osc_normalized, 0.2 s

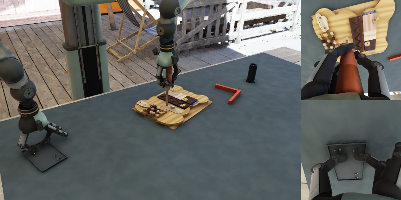R 470 -399 12, -1 1 -100, -32 95 1, 14, tips 0 -17 129, 23 103 129, 0 15 130, -23 99 132. L 485 157 136, 2 8 -100, 0 100 8, 27, tips 0 15 144, 23 0 145, 0 -30 146, -23 -1 146. Base. Camera 1332 -454 644, -74 45 -50, 52 85 0

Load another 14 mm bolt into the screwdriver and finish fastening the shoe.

[0.000, 0.000, 0.000, 0.000, 0.000, 0.000, 0.78, 0.000, 0.000, 0.000, 0.000, 0.000, 0.000, 0.000, 0.000, 0.000, 0.000, 0.000, 0.000, 0.000, -0.001, -0.006, 0.000, 0.000, 0.000, 0.81, 0.000, 0.000, 0.000, 0.000, 0.000, 0.000, 0.000, 0.000, 0.000, 0.000, 0.000, 0.000, 0.000, 0.000, 0.000]
